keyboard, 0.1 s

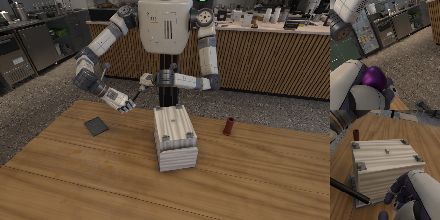R -178 476 627, 21 90 39, 88 0 -47, 4, tips 18 33 106, 18 61 108, 7 44 74, -10 41 65, -21 39 59. L -97 476 821, -13 87 47, 83 36 -43, 0, tips 36 -65 102, 19 -35 72, 5 -34 71, -9 -31 64, -22 -30 62. Base. Camera 712, 0 62 79, 100 0 0

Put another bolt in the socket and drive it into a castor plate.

R> a1 r3 s7 k1 e1 L> d3 r4 s1 i2 q1
